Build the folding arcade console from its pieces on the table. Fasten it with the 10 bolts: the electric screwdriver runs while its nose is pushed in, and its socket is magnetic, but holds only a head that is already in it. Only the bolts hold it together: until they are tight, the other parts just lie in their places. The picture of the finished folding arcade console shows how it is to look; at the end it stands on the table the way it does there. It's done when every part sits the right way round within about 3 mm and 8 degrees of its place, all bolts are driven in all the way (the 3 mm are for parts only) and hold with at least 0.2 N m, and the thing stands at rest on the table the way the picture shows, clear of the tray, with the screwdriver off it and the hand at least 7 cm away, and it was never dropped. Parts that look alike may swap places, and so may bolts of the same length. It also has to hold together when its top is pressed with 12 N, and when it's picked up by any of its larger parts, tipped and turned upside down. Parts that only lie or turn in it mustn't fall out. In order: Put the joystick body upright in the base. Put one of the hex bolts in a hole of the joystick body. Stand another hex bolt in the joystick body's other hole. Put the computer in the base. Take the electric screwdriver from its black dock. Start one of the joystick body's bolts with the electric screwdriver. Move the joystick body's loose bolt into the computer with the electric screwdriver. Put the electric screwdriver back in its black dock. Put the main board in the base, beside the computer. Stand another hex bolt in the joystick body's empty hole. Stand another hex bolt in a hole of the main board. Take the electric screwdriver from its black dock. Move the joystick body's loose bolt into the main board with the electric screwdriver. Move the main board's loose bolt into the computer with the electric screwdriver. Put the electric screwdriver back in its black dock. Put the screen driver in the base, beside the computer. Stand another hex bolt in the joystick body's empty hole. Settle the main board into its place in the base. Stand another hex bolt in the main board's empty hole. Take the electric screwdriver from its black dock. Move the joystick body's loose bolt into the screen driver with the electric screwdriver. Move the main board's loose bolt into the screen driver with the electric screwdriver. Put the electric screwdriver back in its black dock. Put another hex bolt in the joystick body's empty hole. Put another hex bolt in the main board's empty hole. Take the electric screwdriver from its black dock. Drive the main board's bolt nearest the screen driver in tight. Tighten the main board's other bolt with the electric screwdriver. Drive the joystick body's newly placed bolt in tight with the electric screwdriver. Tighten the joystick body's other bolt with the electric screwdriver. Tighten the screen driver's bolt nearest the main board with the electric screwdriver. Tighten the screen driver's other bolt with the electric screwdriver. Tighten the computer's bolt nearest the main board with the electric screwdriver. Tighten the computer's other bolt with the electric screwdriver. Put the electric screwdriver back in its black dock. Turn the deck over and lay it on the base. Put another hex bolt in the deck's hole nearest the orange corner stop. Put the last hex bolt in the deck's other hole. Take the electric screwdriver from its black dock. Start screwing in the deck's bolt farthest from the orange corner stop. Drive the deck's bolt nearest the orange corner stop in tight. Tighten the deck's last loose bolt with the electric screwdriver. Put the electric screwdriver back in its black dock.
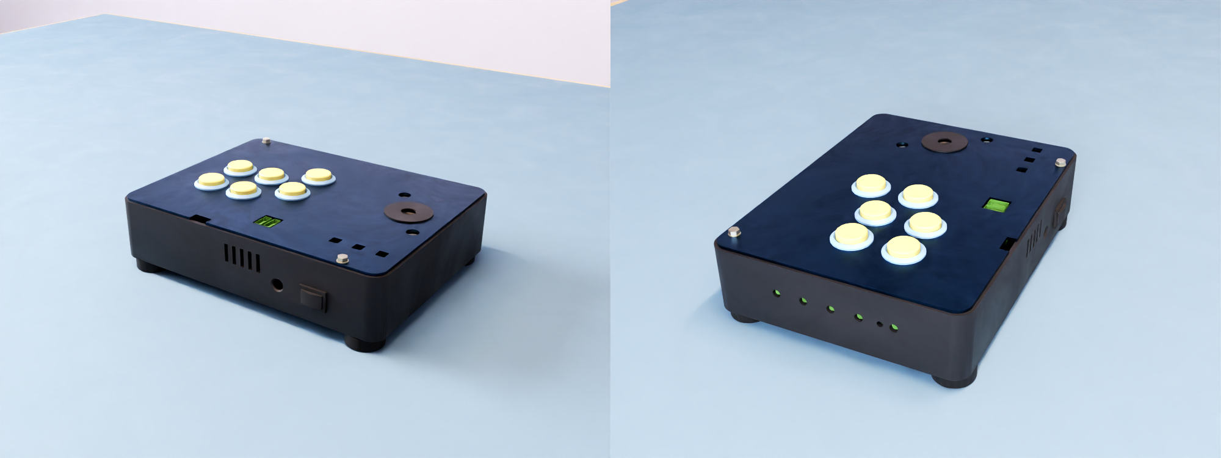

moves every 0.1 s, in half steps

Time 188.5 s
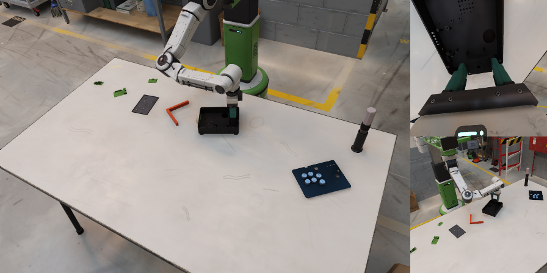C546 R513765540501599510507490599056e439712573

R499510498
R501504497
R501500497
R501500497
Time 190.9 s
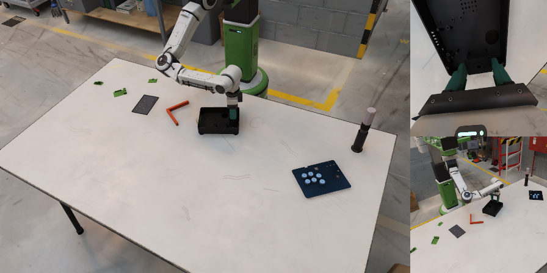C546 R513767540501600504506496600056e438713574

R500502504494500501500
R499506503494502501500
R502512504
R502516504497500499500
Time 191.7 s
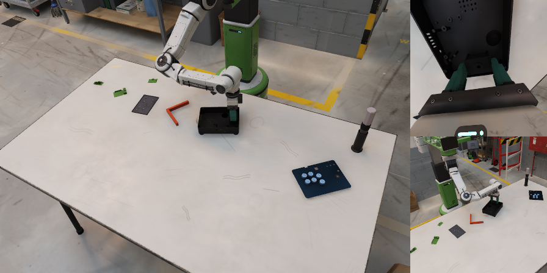C546 R513771541501600499506501600056e437715576

R500502500
R500502500
R500502500
R500502500
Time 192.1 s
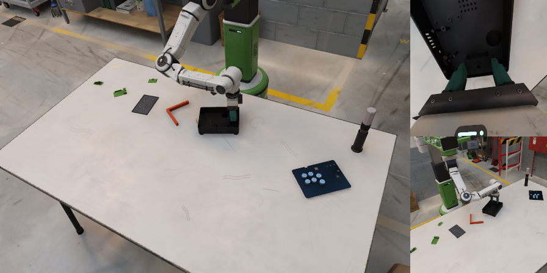C546 R513772541501600499506501600056e437715576

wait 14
R500500500500500500514
R500500500500500500509
hold
hold
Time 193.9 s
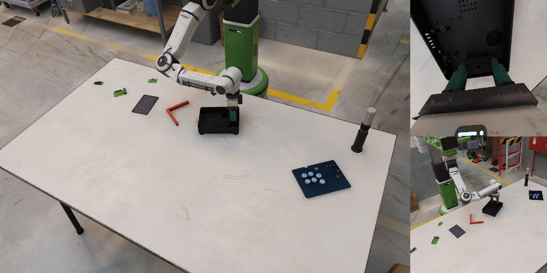C546 R513772541501600499507501600059e437715577

hold
hold
hold
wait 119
R500494500
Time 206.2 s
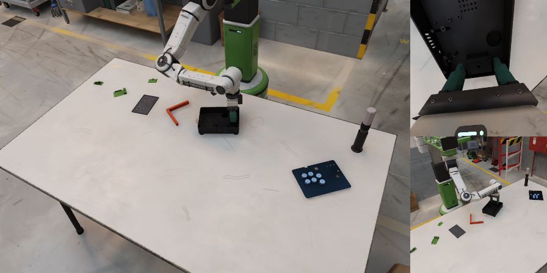C546 R513772541501600499507501600065e437715577

R498480501
R492466502500496500500
R476458506496488497500
R455462509491478496460
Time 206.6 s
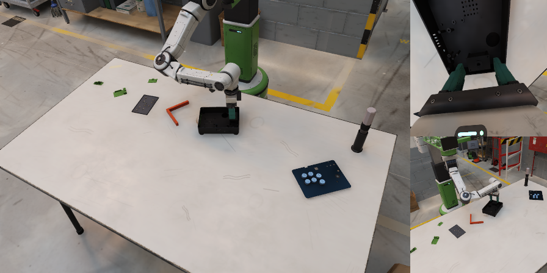C546 R510766541502600498503502600065e434712577

R435480513488470495460
R420498516487464496460
R411506518485460497500
R406510518483456497500
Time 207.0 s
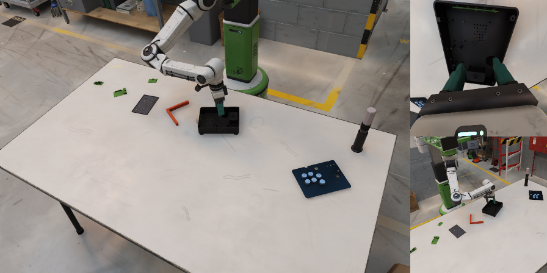C546 R494764544507599489477512597059e418707590

R406510518480456497463
R404510519479456499500
R405508521480454501500
R405508521479454502500
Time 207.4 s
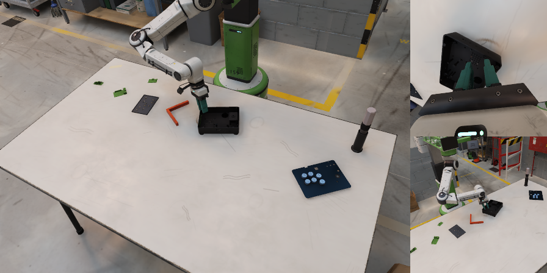C546 R474766548513597478447526581023e402699613

R406508523477456503500
R404508524477458503500
R404508524476458506500
R404508524474456506500
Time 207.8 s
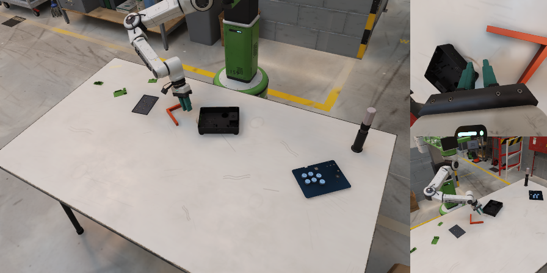C546 R453768553520592466425536555022e395688636

R407506525474456506500
R406506523475460508500e492440560
R414504521476464510500
R422502519476468510500e513508574
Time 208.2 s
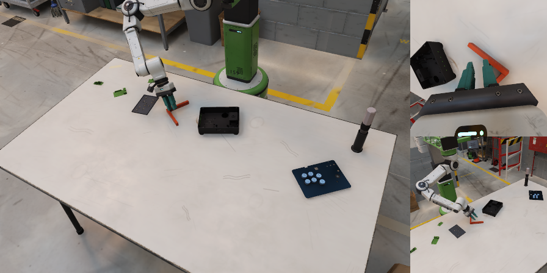C546 R434769558526586457411538523022e393677650

R423504521476468510500e535566601
R419504521474466511500e559604607
R415504523473464514500e568608589
R412506526470464515500
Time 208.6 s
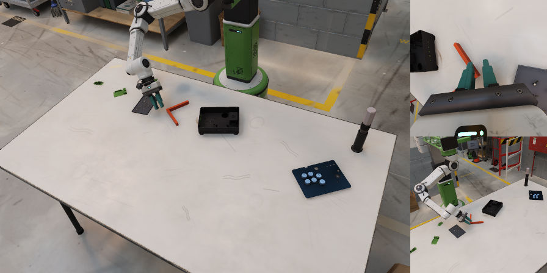C546 R416770563531580448406533495022e404695671

R409506528468464516500
R408504526469466518500
R412506526471468517500
R421506526473472518500
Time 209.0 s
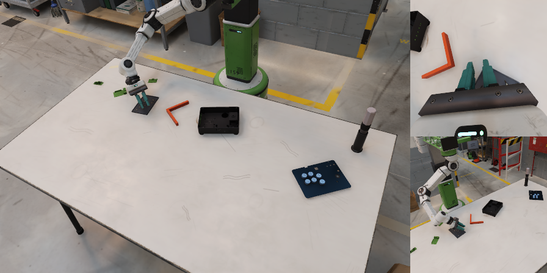C546 R397772569536571439408517465022e412707675

R431508524475476517500
R441512516479480515500
R456518511485486510500
R478520505
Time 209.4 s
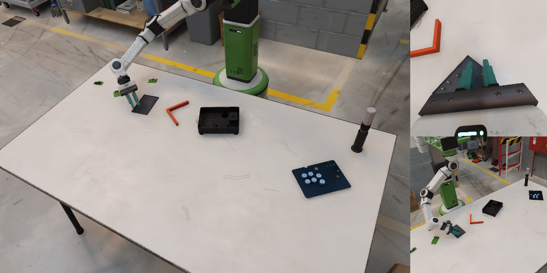C546 R384774573539564434413501451022e414712671

R494518501499498503500
hold
hold
R500500500500500500500
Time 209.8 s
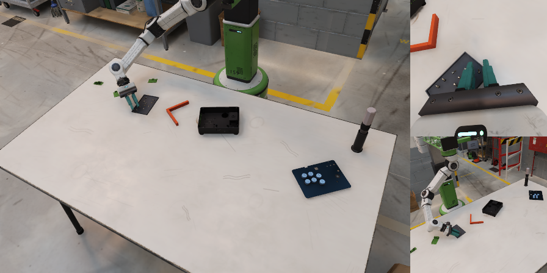C546 R383777573539565434414500450022e414714670

hold
hold
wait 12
R500498500500498500492
R503500501500496500500
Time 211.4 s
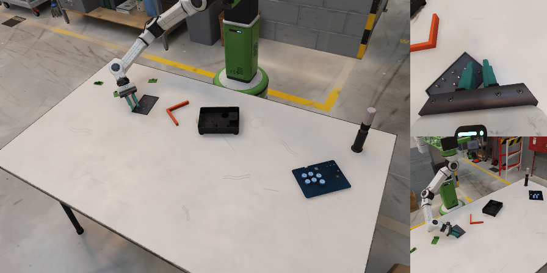C546 R383777573539564434414500449022e414714670

R504504503500494500500
R504508503500492500500
R501508502500490500500
R503510501500494500495
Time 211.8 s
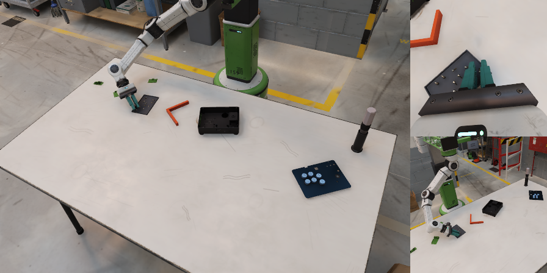C546 R384778573543564437417500444011e413714668

R501512502500498500500
hold
R500502500
R500502500
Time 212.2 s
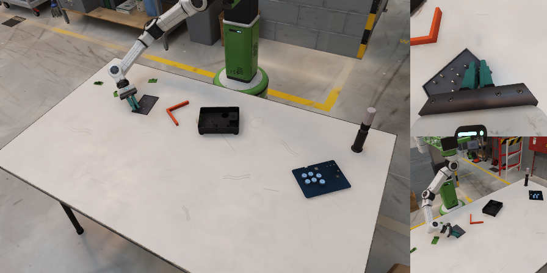C546 R384780574543564437417500444011e413714667

hold
R500502500
R500502500
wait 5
R500500500500500500495
hold
hold
hold
hold
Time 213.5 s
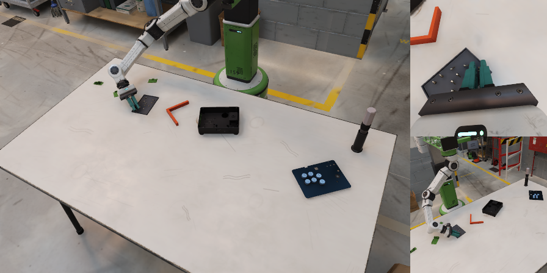C546 R384780574543564437417500444011e413715666

hold
hold
hold
R501500502500498500497
